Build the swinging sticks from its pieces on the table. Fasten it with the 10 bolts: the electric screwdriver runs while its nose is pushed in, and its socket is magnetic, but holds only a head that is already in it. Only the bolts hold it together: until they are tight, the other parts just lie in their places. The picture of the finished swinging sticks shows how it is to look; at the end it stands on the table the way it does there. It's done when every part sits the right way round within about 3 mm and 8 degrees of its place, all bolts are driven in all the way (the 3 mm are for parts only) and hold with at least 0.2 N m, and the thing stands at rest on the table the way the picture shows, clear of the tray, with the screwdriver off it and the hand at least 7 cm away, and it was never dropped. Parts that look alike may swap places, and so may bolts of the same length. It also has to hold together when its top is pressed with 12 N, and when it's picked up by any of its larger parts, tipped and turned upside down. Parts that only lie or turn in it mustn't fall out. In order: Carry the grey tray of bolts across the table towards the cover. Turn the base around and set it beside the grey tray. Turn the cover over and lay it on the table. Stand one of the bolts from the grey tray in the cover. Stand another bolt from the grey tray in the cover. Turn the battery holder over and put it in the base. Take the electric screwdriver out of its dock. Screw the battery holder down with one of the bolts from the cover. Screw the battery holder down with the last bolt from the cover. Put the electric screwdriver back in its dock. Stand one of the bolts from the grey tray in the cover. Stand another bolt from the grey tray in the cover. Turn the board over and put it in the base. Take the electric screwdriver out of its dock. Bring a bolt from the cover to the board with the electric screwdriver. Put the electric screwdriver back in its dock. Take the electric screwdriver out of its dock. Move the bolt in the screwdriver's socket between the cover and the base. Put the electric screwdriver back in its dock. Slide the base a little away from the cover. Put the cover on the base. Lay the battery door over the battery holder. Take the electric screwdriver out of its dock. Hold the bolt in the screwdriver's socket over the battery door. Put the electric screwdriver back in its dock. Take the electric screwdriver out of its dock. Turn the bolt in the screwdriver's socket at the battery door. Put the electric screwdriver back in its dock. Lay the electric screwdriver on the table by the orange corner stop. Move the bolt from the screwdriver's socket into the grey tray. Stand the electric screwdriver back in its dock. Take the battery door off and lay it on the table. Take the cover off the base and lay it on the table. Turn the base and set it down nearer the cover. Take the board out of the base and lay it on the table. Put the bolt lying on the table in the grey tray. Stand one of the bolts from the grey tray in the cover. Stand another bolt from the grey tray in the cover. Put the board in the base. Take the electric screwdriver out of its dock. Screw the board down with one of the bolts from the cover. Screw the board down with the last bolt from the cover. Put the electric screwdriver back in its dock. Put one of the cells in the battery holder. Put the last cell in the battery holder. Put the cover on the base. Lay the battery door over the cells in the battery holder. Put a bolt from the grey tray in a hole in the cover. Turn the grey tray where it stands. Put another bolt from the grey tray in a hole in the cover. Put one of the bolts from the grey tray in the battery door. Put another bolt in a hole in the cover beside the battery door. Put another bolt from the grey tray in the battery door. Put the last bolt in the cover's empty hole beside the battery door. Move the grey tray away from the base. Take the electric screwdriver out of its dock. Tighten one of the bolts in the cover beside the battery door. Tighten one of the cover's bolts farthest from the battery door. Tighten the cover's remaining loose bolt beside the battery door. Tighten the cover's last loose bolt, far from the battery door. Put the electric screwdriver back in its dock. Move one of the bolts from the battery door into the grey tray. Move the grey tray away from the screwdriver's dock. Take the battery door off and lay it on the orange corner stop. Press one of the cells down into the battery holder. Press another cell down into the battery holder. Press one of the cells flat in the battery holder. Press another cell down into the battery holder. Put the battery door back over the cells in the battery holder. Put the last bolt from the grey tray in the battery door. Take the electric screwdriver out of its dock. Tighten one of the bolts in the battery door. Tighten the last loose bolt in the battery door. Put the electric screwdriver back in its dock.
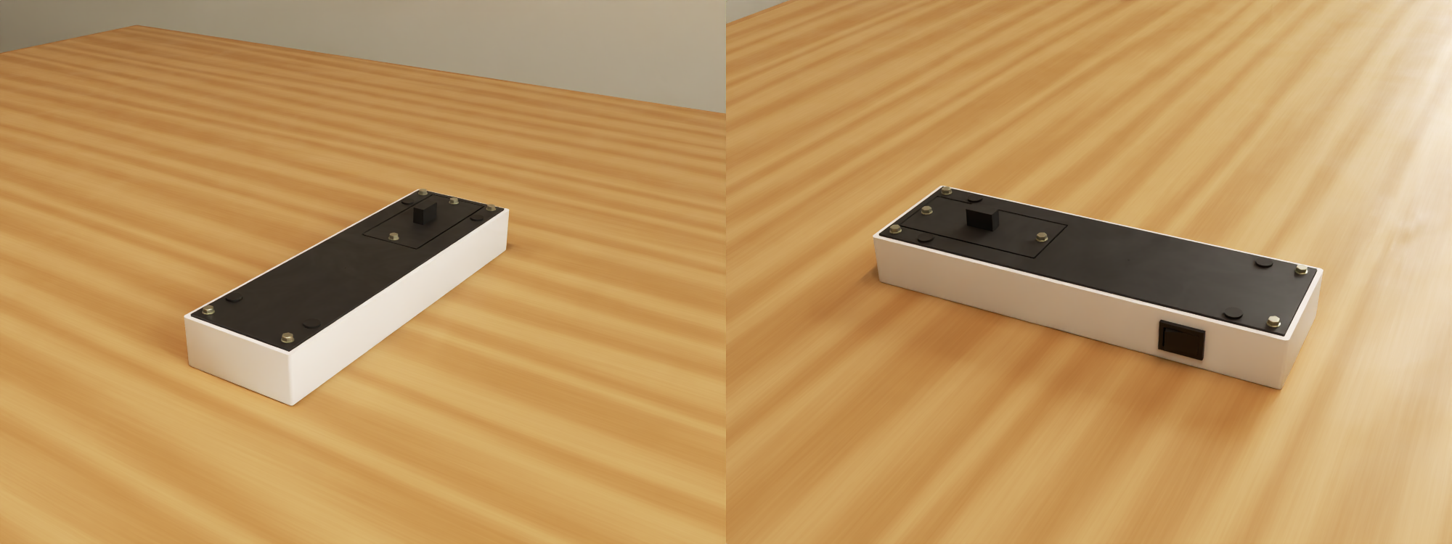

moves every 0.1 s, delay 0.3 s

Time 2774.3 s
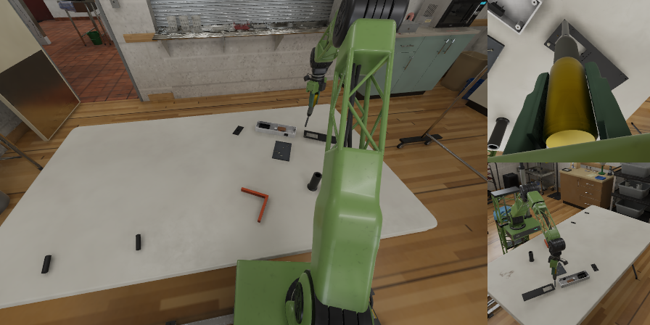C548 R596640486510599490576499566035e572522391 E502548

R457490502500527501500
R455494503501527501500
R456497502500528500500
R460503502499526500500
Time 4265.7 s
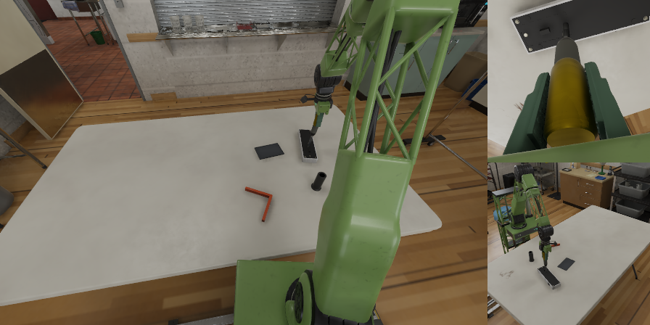C548 R592641444514599500509499600034e569496364 E502548

R499504501
hold
R500503500
hold
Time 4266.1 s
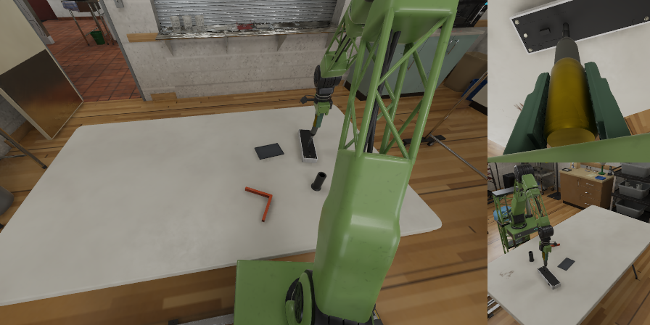C548 R592642444514599500509499600034e569496365 E502548

R501504500
R500504501
hold
hold
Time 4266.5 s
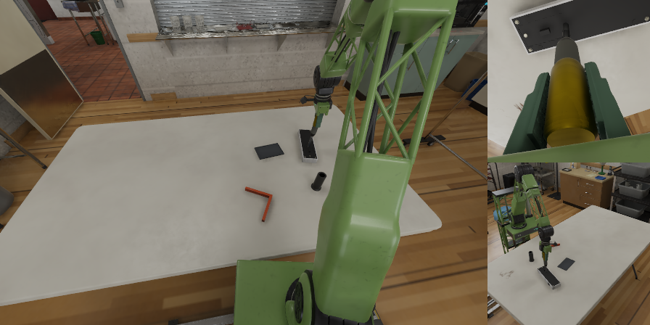C548 R592642444514599500509499600034e569497365 E502548

R500504500
R500505500
R500505500
hold
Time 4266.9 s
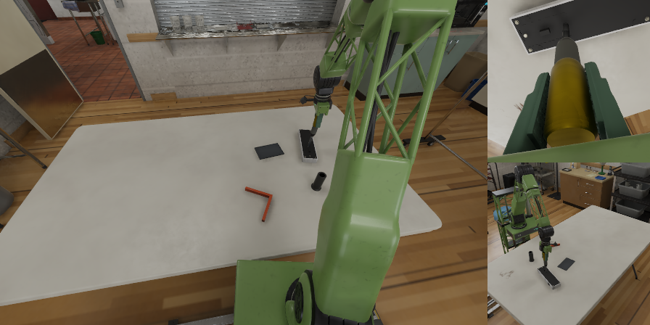C548 R592642444514599500509499600034e569497365 E502548

R500506500
hold
hold
hold
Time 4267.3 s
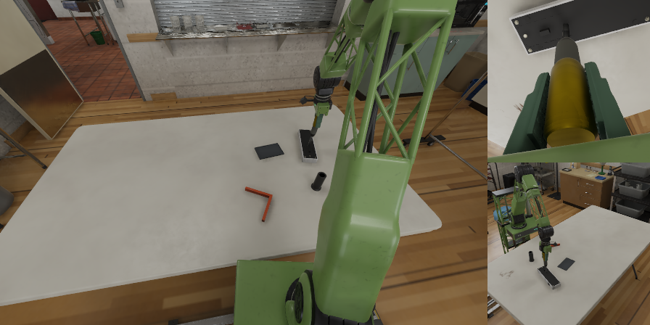C548 R592643444514599500509499600034e569497365 E502548

R500506500
hold
hold
hold
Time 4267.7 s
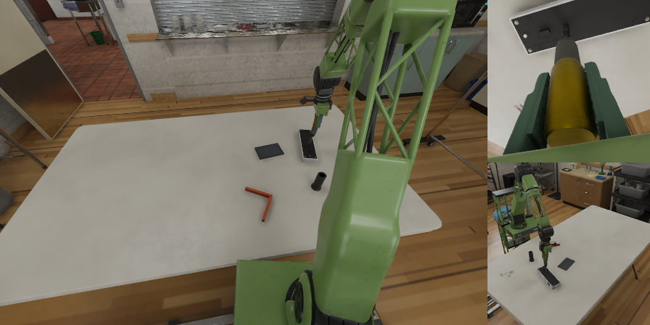C548 R592643444514599500509498600034e569497365 E502548

hold
hold
hold
hold
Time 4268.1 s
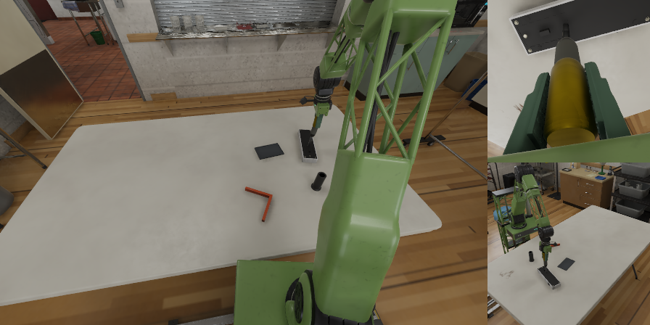C548 R592643444514599500509498600034e569497365 E502548

hold
hold
hold
hold
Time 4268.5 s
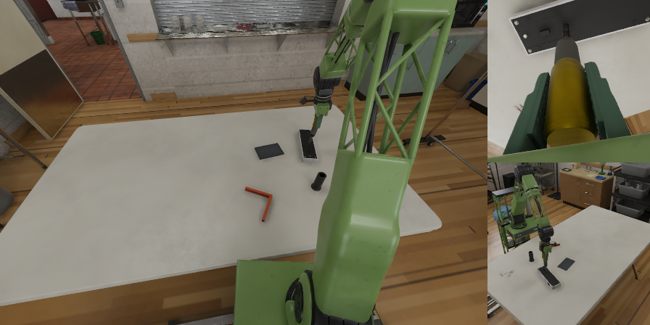C548 R592643444514599500509498600034e569497365 E502548

hold
hold
R500505500
R500506500
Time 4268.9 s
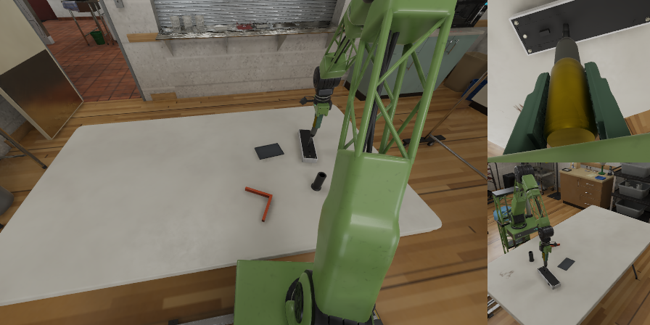C548 R592643444514599500509498600034e569497365 E502548

hold
R500507500
hold
hold
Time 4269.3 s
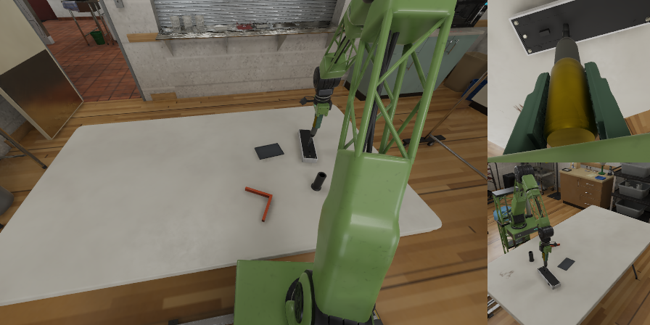C548 R592643444514599500509498600034e569497365 E502548

hold
hold
hold
hold
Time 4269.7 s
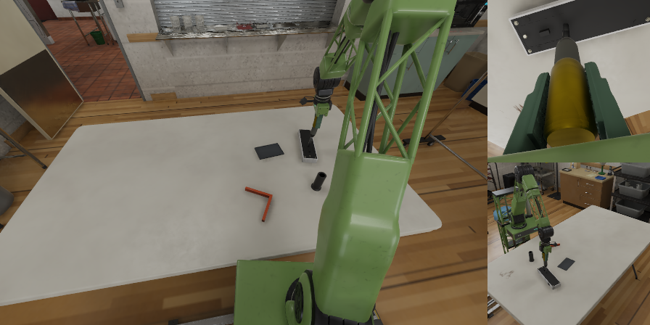C548 R592643444514599500509498600034e569497365 E502548

hold
hold
hold
hold
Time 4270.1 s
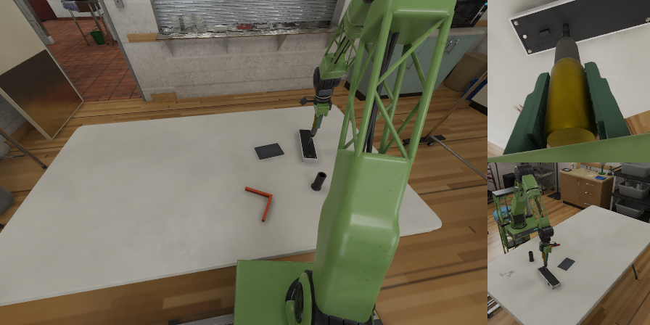C548 R592644444514599500509498600034e569497365 E502548

hold
hold
hold
hold
